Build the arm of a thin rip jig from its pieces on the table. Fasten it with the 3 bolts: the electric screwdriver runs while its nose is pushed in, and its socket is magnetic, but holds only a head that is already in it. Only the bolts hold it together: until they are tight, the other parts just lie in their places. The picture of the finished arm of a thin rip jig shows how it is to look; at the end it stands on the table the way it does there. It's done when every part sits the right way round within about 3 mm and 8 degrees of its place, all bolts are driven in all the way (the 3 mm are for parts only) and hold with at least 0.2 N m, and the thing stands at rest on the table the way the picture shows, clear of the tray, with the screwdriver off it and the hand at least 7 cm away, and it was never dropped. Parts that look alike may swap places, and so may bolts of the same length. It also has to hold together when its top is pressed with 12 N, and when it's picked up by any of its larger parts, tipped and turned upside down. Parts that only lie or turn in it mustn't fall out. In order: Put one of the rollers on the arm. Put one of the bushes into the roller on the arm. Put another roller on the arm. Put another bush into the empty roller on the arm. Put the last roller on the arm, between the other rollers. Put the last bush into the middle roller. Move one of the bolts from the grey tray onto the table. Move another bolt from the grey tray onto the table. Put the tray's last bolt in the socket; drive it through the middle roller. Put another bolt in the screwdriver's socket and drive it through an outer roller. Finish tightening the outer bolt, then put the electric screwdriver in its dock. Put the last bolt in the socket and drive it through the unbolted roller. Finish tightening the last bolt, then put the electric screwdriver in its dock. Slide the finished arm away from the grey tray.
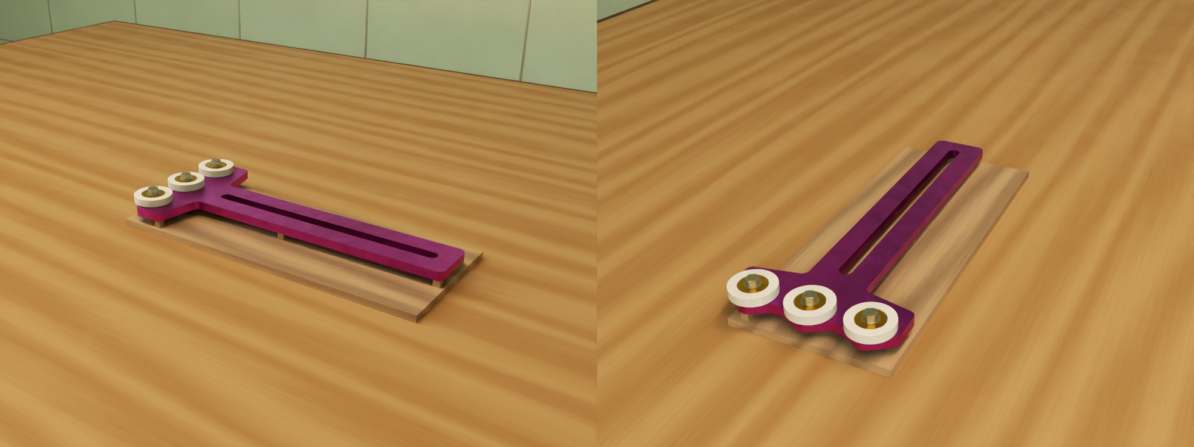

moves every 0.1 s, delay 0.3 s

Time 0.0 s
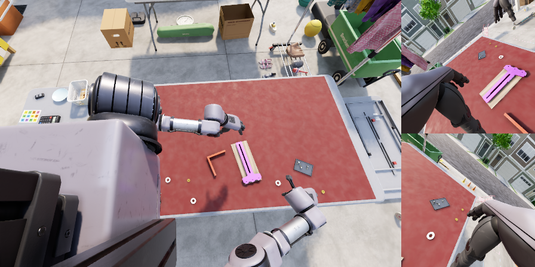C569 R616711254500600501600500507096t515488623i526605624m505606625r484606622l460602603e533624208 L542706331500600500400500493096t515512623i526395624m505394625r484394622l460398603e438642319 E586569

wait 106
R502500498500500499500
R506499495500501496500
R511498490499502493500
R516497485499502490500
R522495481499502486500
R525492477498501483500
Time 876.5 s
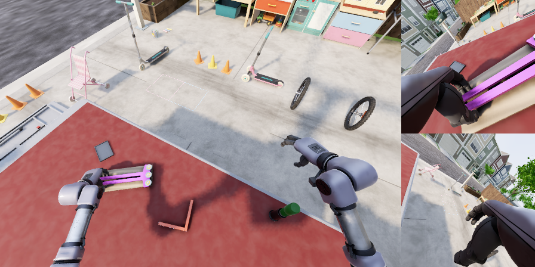C558 R592650322500597525465476591072t515503624i524590626m505590625r489540566l473538559e611637212 L381711311500600501524501403042t515481624i523424625m505424626r487423621l466425609e408646210 E500558

L502502495r500502500
L501502497499499499500
Li500501500
hold
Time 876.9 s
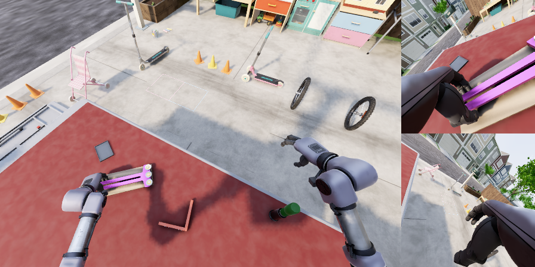C558 R592650322500597525465476591072t515503624i524590626m505590625r489540566l473538559e611637212 L382711306499600501534501406042t515482624i523424625m505424626r487423621l466425609e410647205 E500558

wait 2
Lr500502500
hold
Lm500500499r500501501l500499500
Lt500504500i500496500m500496499r500497501l499496500
Lt500507500i501493500m500492500r499493500l499493500
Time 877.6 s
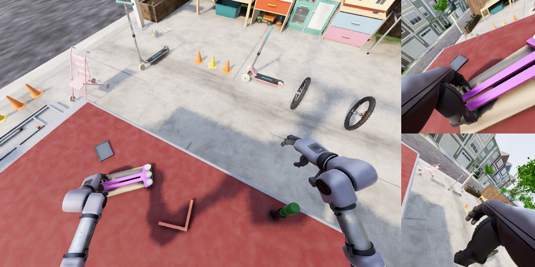C558 R592650322500597525465476591072t515503624i524590626m505590625r489540566l473538559e611637212 L383711306500600500535500406041t515482624i523425625m505425626r487425622l466425609e410647205 E500558

Lr499492500
L500499500m500497500r500496499
Ll500499500
Ll500499500
hold
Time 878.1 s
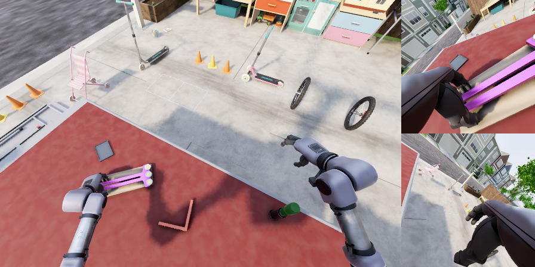C558 R592650322500597525465476591072t515503624i524590626m505590625r489540566l473538559e611637212 L383711305500600500535500406054t515488624i524419625m505418625r486417622l465418610e410647205 E500558

L500499500
L500495500
L500491500
L500485500
L499480500
L499477500
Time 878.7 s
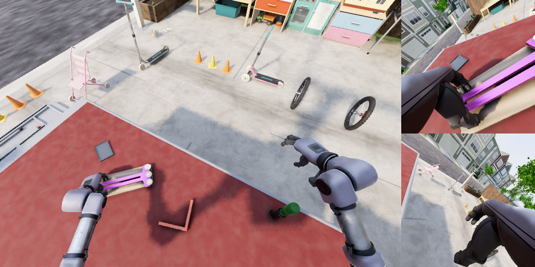C558 R592650322500597525465476591072t515503624i524590626m505590625r489540566l473538559e611637212 L383710305500600501535500406055t515489624i524418625m505418625r486418621l464417609e409647204 E500558

L500475500
L501475500
L501479500500500500500
L500484501
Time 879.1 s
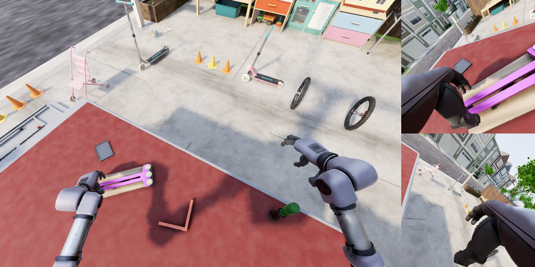C558 R592650322500597525465476591072t515503624i524590626m505590625r489540566l473538559e611637212 L382702305500600501535500406055t515489624i524418625m505418625r486418621l464417609e405645202 E500558

L500489501
L500494500
hold
hold
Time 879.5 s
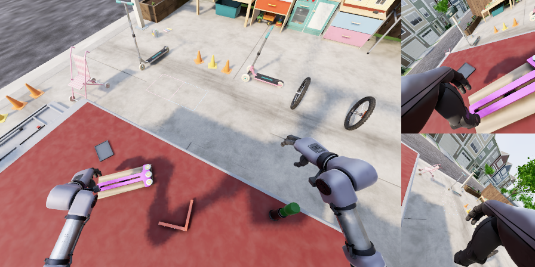C558 R592650322500597525465476591072t515503624i524590626m505590625r489540566l473538559e611637212 L383693305500600501535501406055t515489624i524418625m505418625r486418621l464417609e401642201 E500558

hold
hold
hold
hold
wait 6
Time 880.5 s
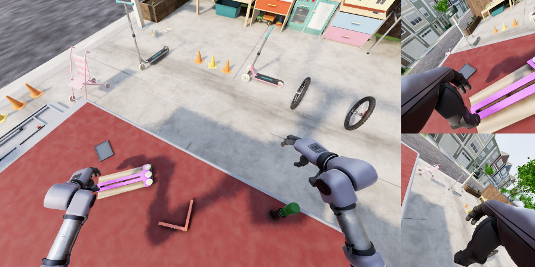C558 R592650322500597525465476591072t515503624i524590626m505590625r489540566l473538559e611637212 L383691305500600501535500406055t515489624i524418625m505418625r486418621l464417609e400641201 E500558

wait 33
L501498501500501500500
L503495502501502501500
L507490504502504501500
L510486505502507501500
L513481507503509501500
L516477508504511501500
L520473509505514501500
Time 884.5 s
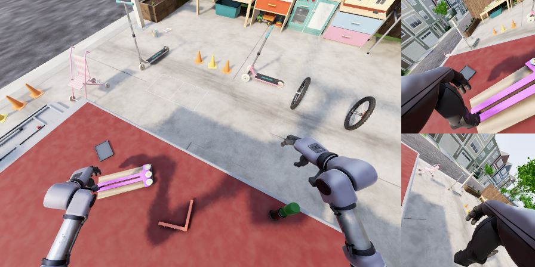C558 R592650322500597525465476591072t515503624i524590626m505590625r489540566l473538559e611637212 L384689306499600502532502405055t515489624i524418625m505418625r486418621l464417609e400641200 E500558

L522469511506515502500
L523467512506515502500
L524465513506517502500
L524466513505517502500
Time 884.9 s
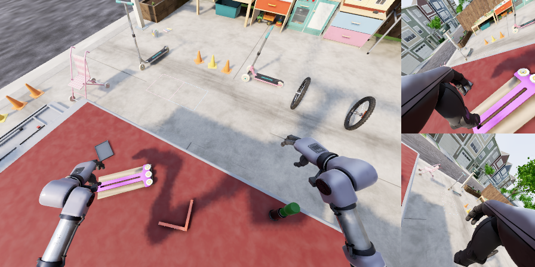C558 R592650322500597525465476591072t515503624i524590626m505590625r489540566l473538559e611637212 L391679310498600508515508401055t515489624i524418625m505418625r486418621l464417609e397640201 E500558

L522468512505515501500
L521471510505514501500
L518475509504512501500
L514479508504510501500
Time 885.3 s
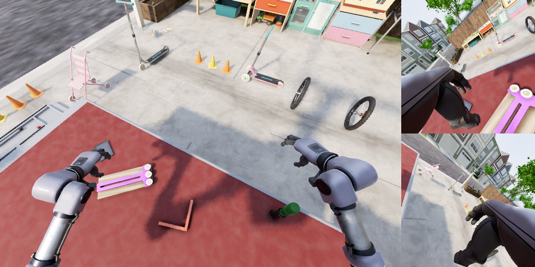C558 R592650322500597525465476591072t515503624i524590626m505590625r489540566l473538559e611637212 L402664316497598517490517402055t515489624i524418625m505418625r486418621l464417609e395638204 E500558

L511485506503508500500
L508489504502506500500
L504493502501503500500
L502497501
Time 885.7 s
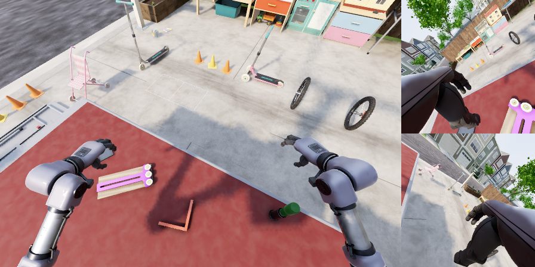C558 R592650322500597525465476591072t515503624i524590626m505590625r489540566l473538559e611637212 L410653320499597524472523407055t515489624i524418625m505418625r486418621l464417609e394637209 E500558

hold
L500500500500500500500
hold
hold
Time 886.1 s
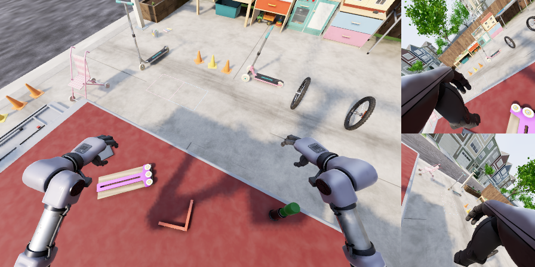C558 R592650322500597525465476591072t515503624i524590626m505590625r489540566l473538559e611637212 L412649321500596526467525409055t515489624i524418625m505418625r486418621l464417609e394637211 E500558

hold
hold
hold
hold
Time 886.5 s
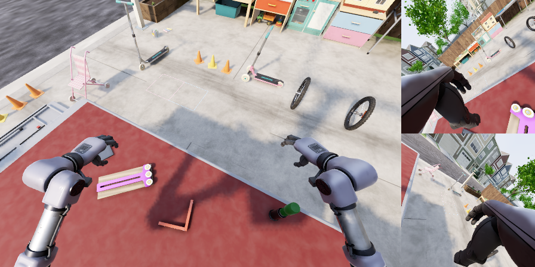C558 R592650322500597525465476591072t515503624i524590626m505590625r489540566l473538559e611637212 L412649321500596526467525409055t515489624i524418625m505418625r486418621l464417609e394637211 E500558

hold
hold
hold
hold
